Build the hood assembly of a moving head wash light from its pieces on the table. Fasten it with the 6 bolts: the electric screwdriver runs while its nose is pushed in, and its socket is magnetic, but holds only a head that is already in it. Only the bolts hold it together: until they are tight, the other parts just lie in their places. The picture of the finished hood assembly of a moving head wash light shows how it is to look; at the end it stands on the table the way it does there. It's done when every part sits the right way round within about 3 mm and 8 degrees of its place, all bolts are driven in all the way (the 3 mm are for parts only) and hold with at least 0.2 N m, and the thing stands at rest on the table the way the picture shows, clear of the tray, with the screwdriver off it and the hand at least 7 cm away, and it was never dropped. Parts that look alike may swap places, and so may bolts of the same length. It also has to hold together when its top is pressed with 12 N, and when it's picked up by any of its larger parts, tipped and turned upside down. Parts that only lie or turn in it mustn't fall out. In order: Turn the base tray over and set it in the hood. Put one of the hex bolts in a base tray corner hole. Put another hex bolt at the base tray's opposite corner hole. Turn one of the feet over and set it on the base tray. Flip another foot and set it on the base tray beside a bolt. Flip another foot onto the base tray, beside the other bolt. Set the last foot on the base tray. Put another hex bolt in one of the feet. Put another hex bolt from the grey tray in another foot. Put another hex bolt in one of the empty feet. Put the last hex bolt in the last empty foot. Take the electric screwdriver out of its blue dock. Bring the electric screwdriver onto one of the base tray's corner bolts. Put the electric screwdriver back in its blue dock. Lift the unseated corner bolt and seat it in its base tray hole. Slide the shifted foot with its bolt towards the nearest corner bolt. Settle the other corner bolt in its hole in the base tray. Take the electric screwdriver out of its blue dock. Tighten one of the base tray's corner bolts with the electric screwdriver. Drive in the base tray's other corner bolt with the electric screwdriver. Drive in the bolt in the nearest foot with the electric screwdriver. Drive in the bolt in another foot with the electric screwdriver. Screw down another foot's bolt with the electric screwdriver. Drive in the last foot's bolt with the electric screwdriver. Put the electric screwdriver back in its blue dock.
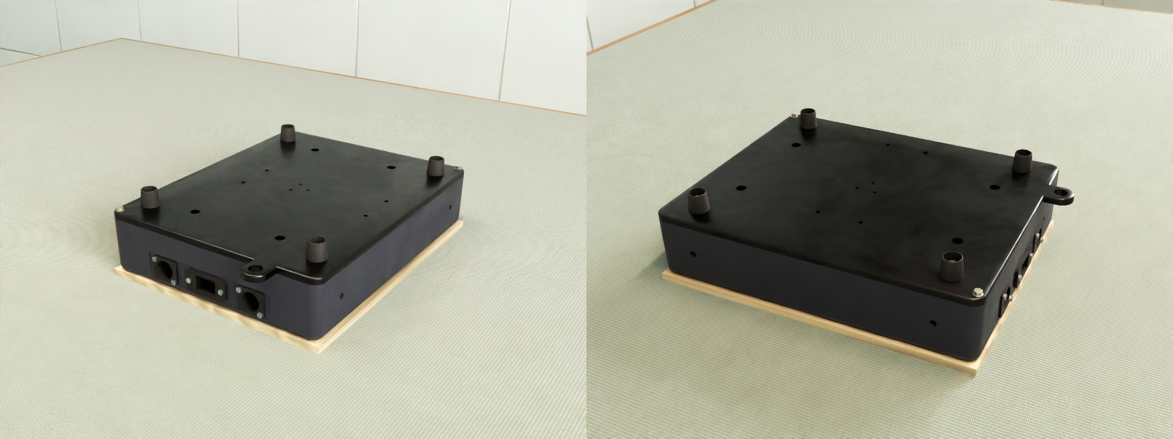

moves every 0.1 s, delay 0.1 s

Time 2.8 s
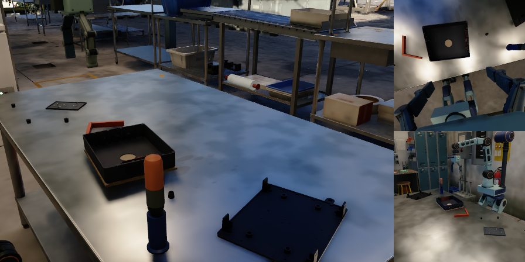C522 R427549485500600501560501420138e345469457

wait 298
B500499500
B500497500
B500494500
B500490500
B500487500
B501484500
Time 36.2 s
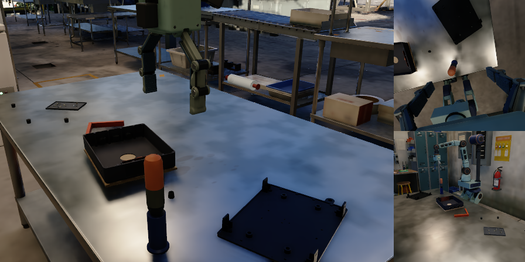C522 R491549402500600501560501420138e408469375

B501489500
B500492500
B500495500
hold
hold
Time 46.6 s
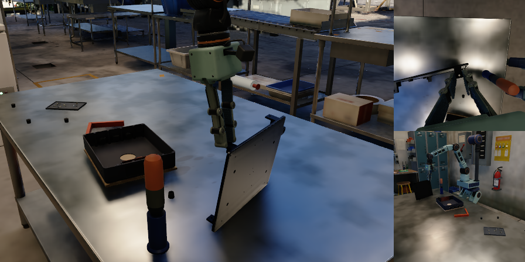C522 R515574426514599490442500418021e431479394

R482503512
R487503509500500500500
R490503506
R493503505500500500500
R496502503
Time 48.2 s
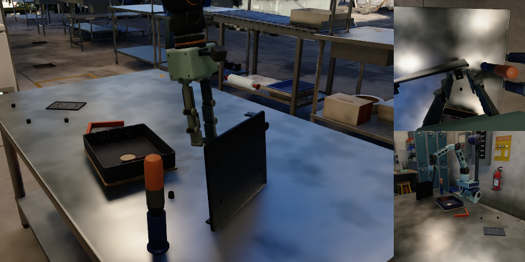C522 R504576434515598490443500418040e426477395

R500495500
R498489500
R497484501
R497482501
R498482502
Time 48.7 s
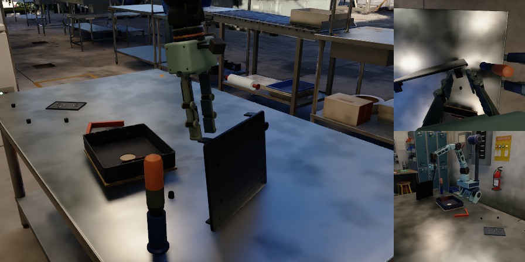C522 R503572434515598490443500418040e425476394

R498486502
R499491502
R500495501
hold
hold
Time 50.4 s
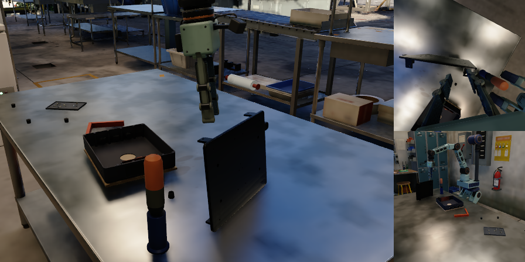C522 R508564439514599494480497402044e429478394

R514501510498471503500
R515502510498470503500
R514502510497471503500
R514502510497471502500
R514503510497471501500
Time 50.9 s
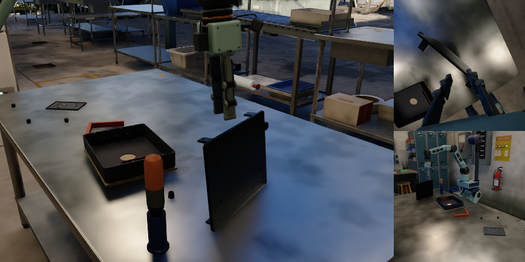C522 R516565445509600496541493409044e439484398

R514503509497472501500
R512504508497474501500
R510504507498479501500
R507503505498484500500
R505502504499490500500
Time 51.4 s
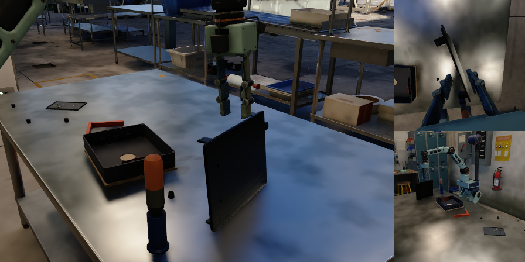C522 R523567449508600495578490438044e447490401

hold
R501500501500499500500
hold
hold
hold
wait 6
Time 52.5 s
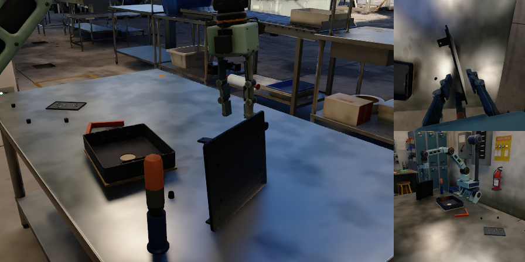C522 R524567450508599494581490443044e448491402

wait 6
R500501500
R499503500
R499506500500501500500
R499509501
R499512501
R499515500
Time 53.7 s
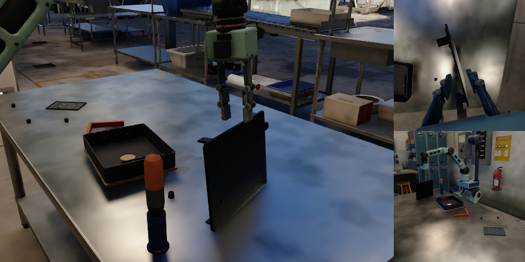C522 R524571450508599494581490442044e448491402

R501518499
R502518499
R502518499
R502517499
R501516499
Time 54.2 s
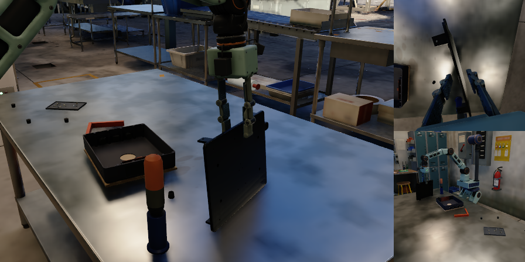C522 R524580450508599494581490442044e449493403

R501514499
R500510499
R500506499
hold
R500501500
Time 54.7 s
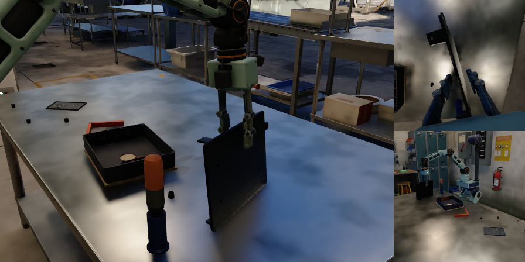C522 R524586450508599494581490442044e450494403

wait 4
R500500500500500500460
R500500500500500500460
R500500500500500500460
R500500500500500500466
hold
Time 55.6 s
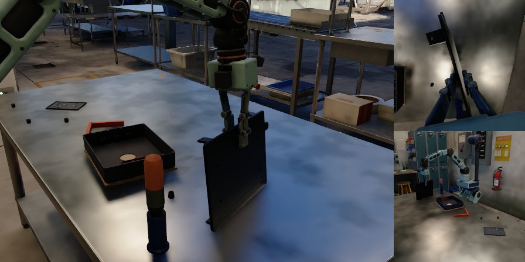C522 R524586450508599494581490442012e450494403

hold
hold
hold
R499498501501500501500
R499496501
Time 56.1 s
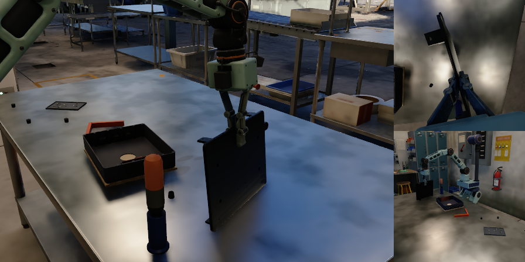C522 R525586449510599493581488442003e450494404

R499491501
R501484499
R501480500
R501483500
R500489500
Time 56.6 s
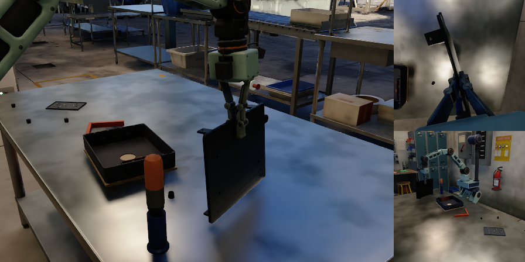C522 R525580450508600494581490442003e450493403

hold
hold
R500498500
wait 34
R499493498
R499487497
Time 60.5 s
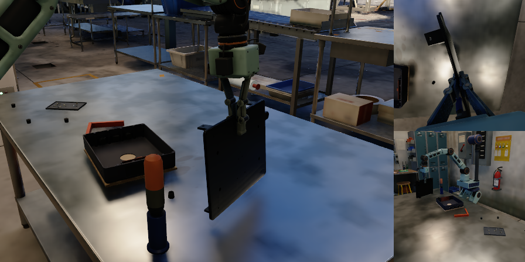C522 R525579450508599494581490442003e449493402

R499478496501501500500
R500472495501502501500
R500468493501505501500
R500468492501509501500
R500471492501514501500
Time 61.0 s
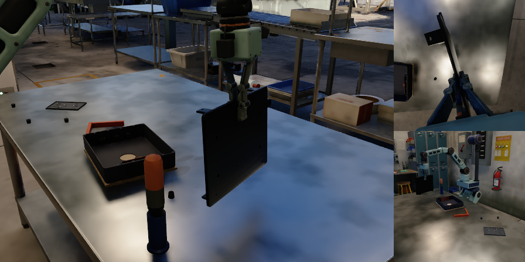C522 R525568447506600495579492439003e448491400

R500478492502517500500
R500484493501519500500
R500485494501519501500
R500487495501520501500
R500489494501520500500
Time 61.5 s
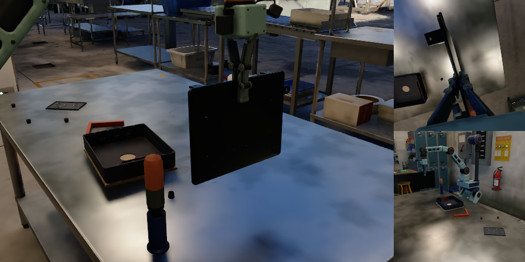C522 R525557443503600496555495416003e448491399

R499489494501520500500
R499490495501520500500
R500491495501520500500
R499490495501520500500
R500491494501520500500
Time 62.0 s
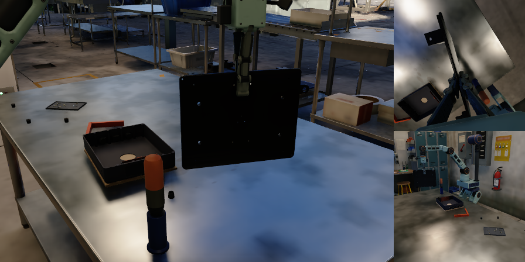C522 R524552440501600497518497402003e448490399

R500493495501520499500
R500494495501519499500
R499494495501519500500
R500494494501520500500
R500494494501521500500
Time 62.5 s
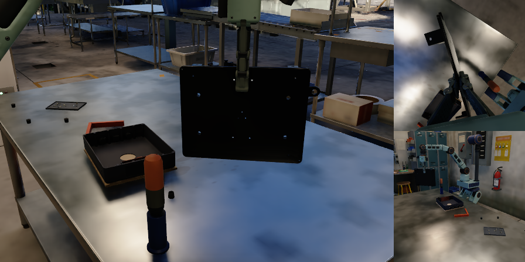C522 R524549438501600499480499402003e447489398

R499494495500520499500
R499495495500520499500
R500496494500520500500
R500497494501520500500
R500497495500520500500
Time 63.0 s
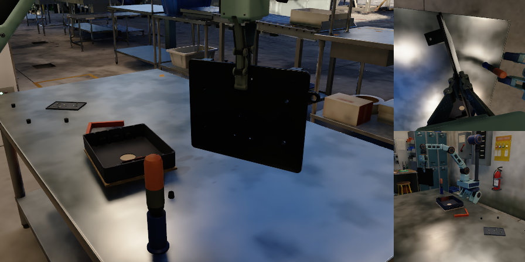C522 R524547435502600499447500415003e446488398

R499497496500520500500
R500498496500519499500
R500499495500519499500
R500498495500520500500
R500499494500520500500
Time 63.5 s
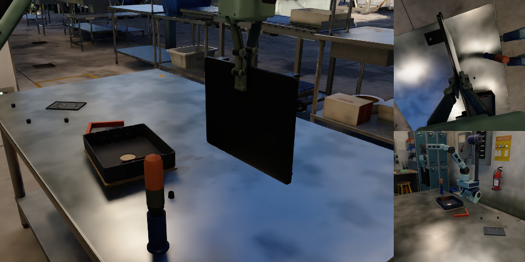C522 R524547432502600499416501445003e444487398

R500500494500520500500
R499500495500520500500
R499501495500520500500
R500502495500519500500
R500502495500519500500
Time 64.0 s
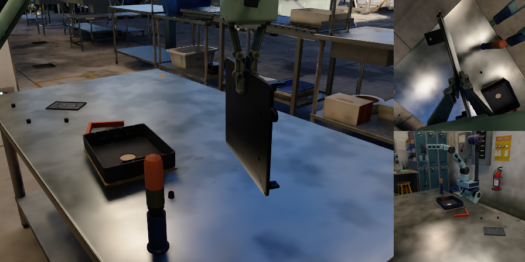C522 R524549430501600498402501482003e443486398

R500503495500520500500
R500503495500520500500
R500503495500520500500
R500505495500520501500
R499506495500520502500
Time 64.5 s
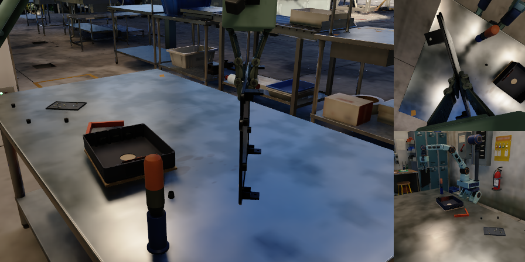C522 R525551427501600499402501521003e442486398

R499506495501520502500
R499506494501520502500
R500506494501519502500
R500506495502519503500
R500506495504519504500
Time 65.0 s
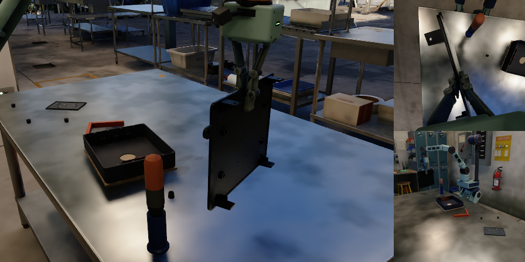C522 R525556424497600501417497556003e443486399

R499506495506518505500
R500507496508516506500
R500507496509516506500
R499508496509516506500
R499507496509516507500
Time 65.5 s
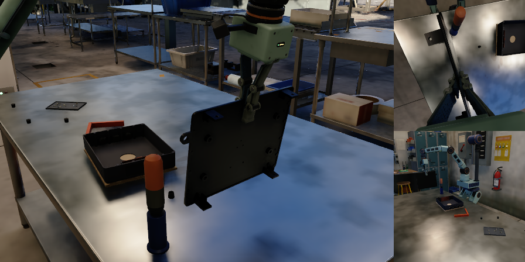C522 R525560423490598514439482578003e446487395

R499507496510516506500
R500507496510516505500
R499507497511517504500
R499509497511517504500
R500510496512516503500
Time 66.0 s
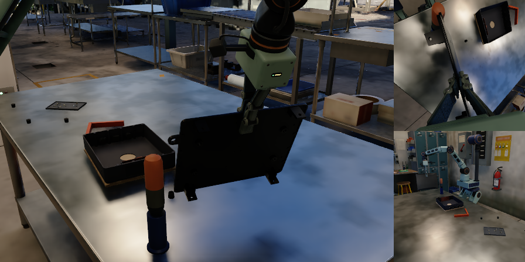C522 R525566421488591539472459587003e446485390

R500509496512515502500
R501510496512516501500
R500509496511516501500
R500511495512515501500
R500512496513514500500
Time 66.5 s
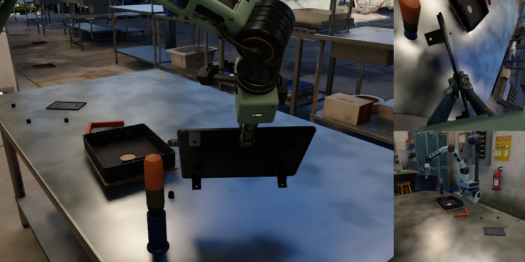C522 R525572419501581559498441581003e443481384

R500513495513515499500
R499514496513515498500
R500514495513514497500
R501515495513514496500
R501518495514512496500
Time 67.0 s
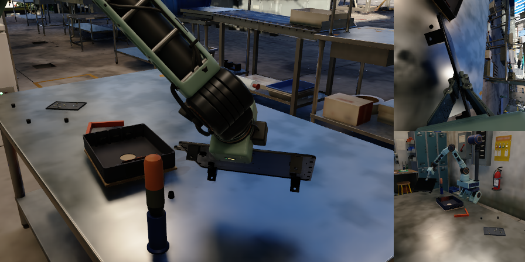C522 R525580417523564573517423562003e443480379

R500521495514509495500
R500526494516507494500
R500530493517504493500
R501534493516502492500
R501535494514501492500
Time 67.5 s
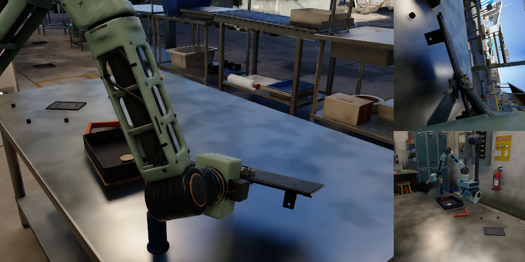C522 R525594414545535583516406531003e460492375

R500530496510500494500
R499525497507500497500
R499520499504500498500e518530497
R500516500503500499500
R499511501
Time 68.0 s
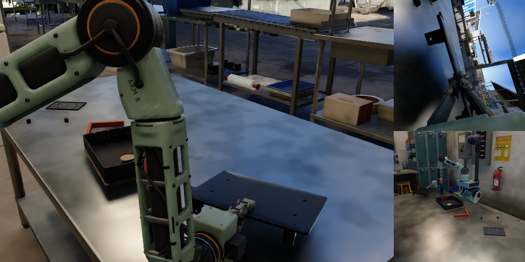C522 R526610412548517586508401515003e478516369

R499507500
R499504500
R500502500502500499500
hold
hold
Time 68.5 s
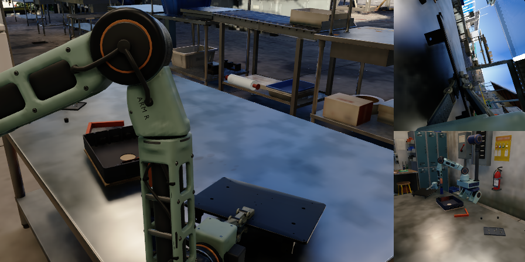C522 R526615412548516586508401514003e481520369

hold
hold
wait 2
R500500500500500500540
R500500500500500500540
R500500500501500500540
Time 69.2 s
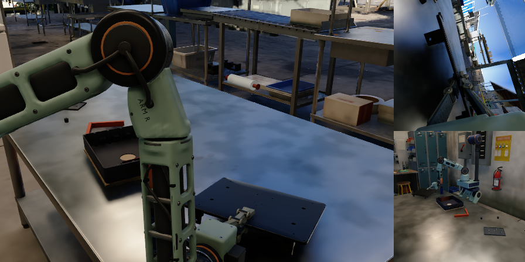C522 R526615412548516587507401514011e481520369

R500500501501500500540
R500500501500500500540
R500500501500500500529
R499500500
hold
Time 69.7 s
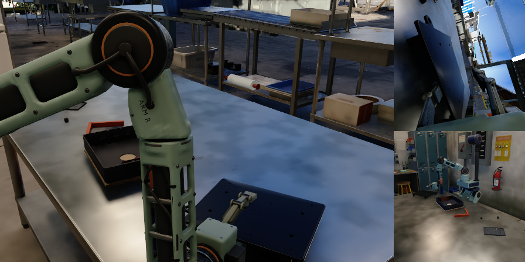C522 R526615412548515587507401513082e481521369

hold
R498500496
R495500491
R491500484
R489501479
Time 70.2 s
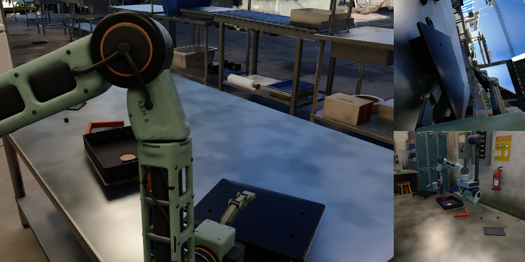C522 R525615410548515587507401513084e481521368

R487501478
R488500478e500503491
R491500483
R494500490
R497500495
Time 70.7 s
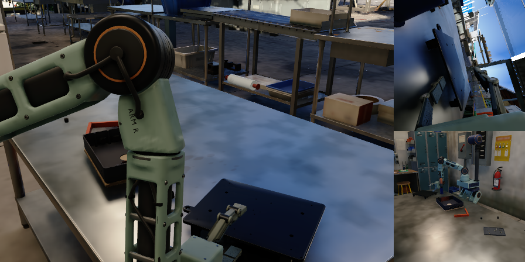C522 R519615399548515586507401513084e481522362

hold
hold
hold
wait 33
R499497501499498500500
R498492502497495501500
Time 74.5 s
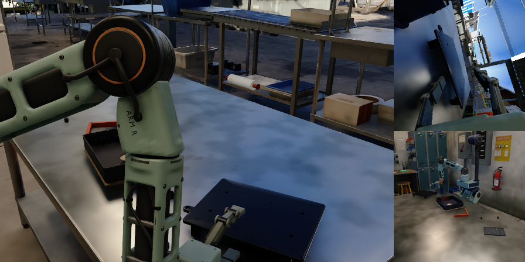C522 R518615398548515587507401513084e481522362

R497484503495489502500
R496477504493484502500
R494471506491479502500
R492467508489475503500
R492468508488474502500
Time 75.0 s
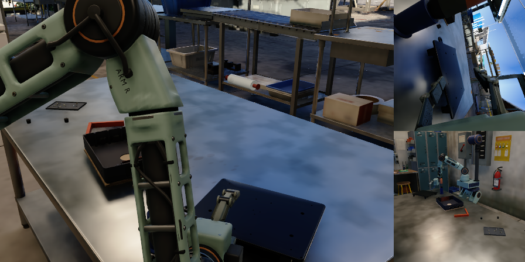C522 R516605400525526593505403525084e475510366

R492470507487474501500e485481520
R492472506487473500500
R492475507488473498500
R492478506489473497500
R492479507489474496500
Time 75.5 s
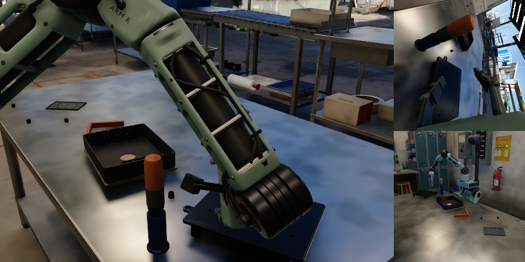C522 R512589403479549585487413547084e467500376

R493481507489474495500
R493482506489473494500
R493485506491473493500
R493485506492473492500
R494486506492474491500
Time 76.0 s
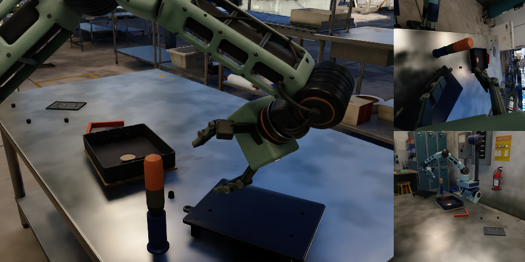C522 R508579406450568554453427549084e464498385

R494486506493474490500
R494487506494473489500
R494489506495473489500
R494491506496473490500
R493491506497473490500
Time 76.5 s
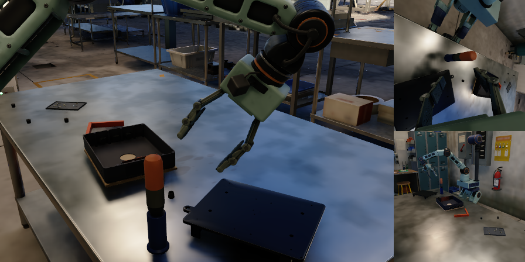C522 R504572409447583517421444525084e457494394

R494492507499473491500
R493493508500471493500
R494495507500471494500
R493495507500471495500
R493496507501472496500
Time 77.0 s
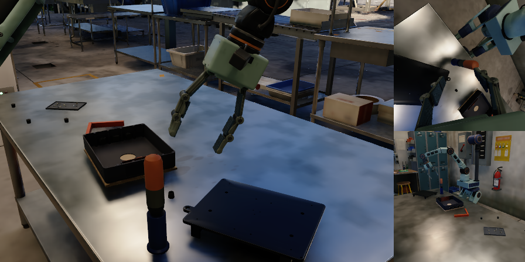C522 R501568413459591490412458480084e446489399

R494498508502471496500
R494501507501471497500
R493502507501472498500
R494503507500472500500
R494503507498471501500
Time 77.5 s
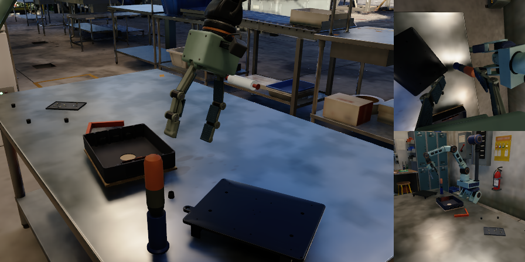C522 R497567417475593474433464434084e437484400

R494504507496471502500
R494506507494471502500
R494508507493472502500
R494508507492472502500
R493509507491472501500
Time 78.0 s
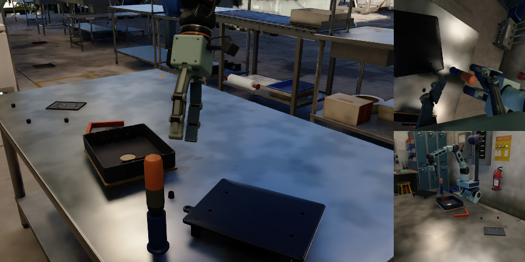C522 R495570420489590459473457414084e432483403

R494510507491472500500
R495511508491472499500
R495512508491472498500
R494514507491473497500
R494516507491472496500
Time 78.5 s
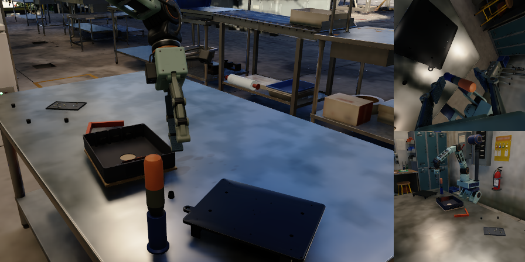C522 R492575424515582445519443420084e425482407

R494517508492472495500
R494518508493473495500
R495520508494473494500
R496524508494472493500
R495528508495472492500
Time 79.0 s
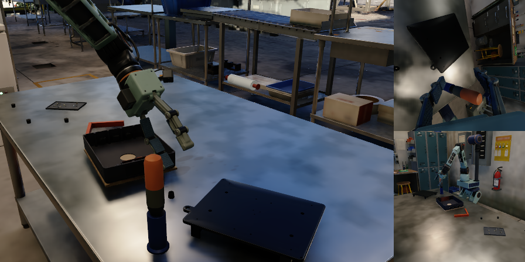C522 R488586429554569452551428453084e416480408

R495531508496472492500
R495531508496474493500e486509519
R495527507497479494500
R495522505498484495500
R497516503499489497500
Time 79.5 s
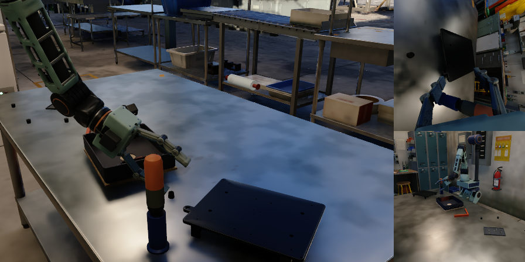C522 R486602433580556480555417487084e409484416

R499509502500493499500
hold
hold
hold
hold
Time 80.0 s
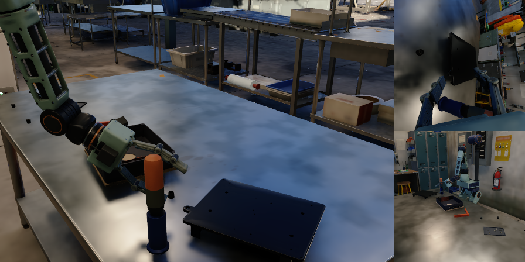C522 R485606434584554489553416493084e408487420

hold
hold
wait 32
R500501500500500498500
R500503500499500495500
R500506499498500491500
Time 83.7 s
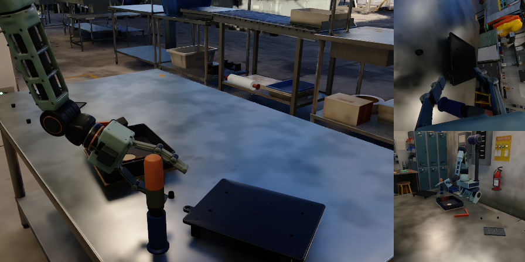C522 R485606434584553489553415493084e408487421

R500509499498500488500
R500510499498500485500
R500511499498499483500
R502511498497499484500
R504511498498500486500
